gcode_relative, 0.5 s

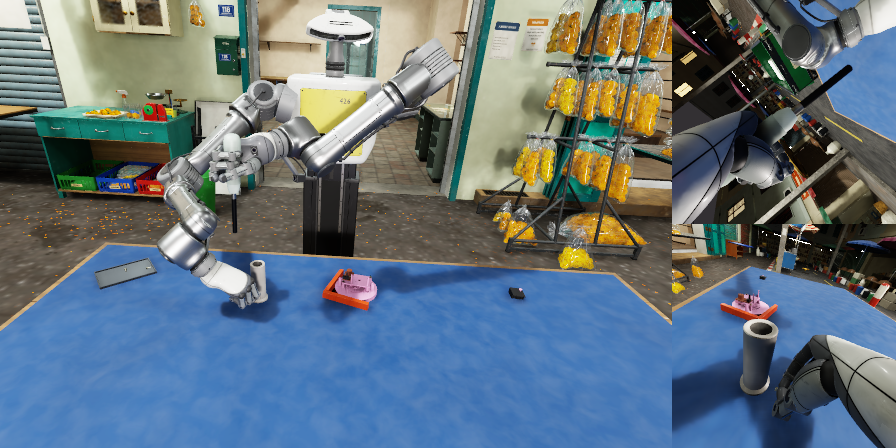R 610 -192 21, -34 11 -93, 31 95 0, 0, tips 19 44 122, 20 56 123, 7 48 68, -12 47 60. L 727 -184 399, 99 -9 -5, 10 99 14, 0, tips 19 -51 132, 17 -66 134, 7 -41 78, -9 -36 72. Base. Camera 1391 39 628, -90 -1 -43, -3 100 5

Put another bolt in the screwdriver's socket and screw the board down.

T1 G91 G1 X11.5 Y0.5 Z33.3 A11.3 B12.4 C-8.6 S0.0
T2 G91 G1 X0.0 Y0.0 Z0.0 A0.0 B0.0 C0.0 S0.2
